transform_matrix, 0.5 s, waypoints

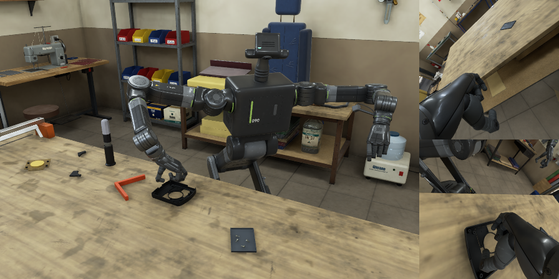R 265 -464 42, -4 -10 -99, 6 99 -11, 31, tips 16 15 108, 16 79 108, 6 43 74, -10 40 66, -21 39 59. L 470 285 133, 0 0 -100, -71 71 0, 31, tips 16 -15 108, 16 -79 108, 6 -44 74, -10 -40 66, -21 -39 59. Base. Camera 1474 -632 734, -89 24 -39, 27 96 -2
right matrix: -0.997 0.065 -0.043 0.265 0.069 0.992 -0.104 -0.464 0.036 -0.107 -0.994 0.042; gripper: 0.031; thumb: 0.016 0.015 0.108; index: 0.016 0.079 0.108; middle: 0.006 0.043 0.074; ring: -0.010 0.040 0.066; little: -0.021 0.039 0.059
left matrix: -0.706 -0.708 0.001 0.470 -0.708 0.706 0.000 0.285 -0.001 -0.001 -1.000 0.133; gripper: 0.031; thumb: 0.016 -0.015 0.108; index: 0.016 -0.079 0.108; middle: 0.006 -0.044 0.074; ring: -0.010 -0.040 0.066; little: -0.021 -0.039 0.059
base: 0.000 0.000 0.000

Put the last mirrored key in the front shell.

right matrix: -0.986 0.083 -0.141 0.270 0.083 0.997 0.010 -0.454 0.142 -0.002 -0.990 0.007; thumb: 0.015 0.015 0.108; index: 0.015 0.078 0.108; middle: 0.006 0.043 0.075; little: -0.021 0.040 0.059
left matrix: -0.707 -0.707 0.001 0.470 -0.707 0.707 0.001 0.284 -0.001 0.000 -1.000 0.134; gripper: 0.032; index: 0.015 -0.079 0.108; ring: -0.010 -0.040 0.065; little: -0.021 -0.039 0.060
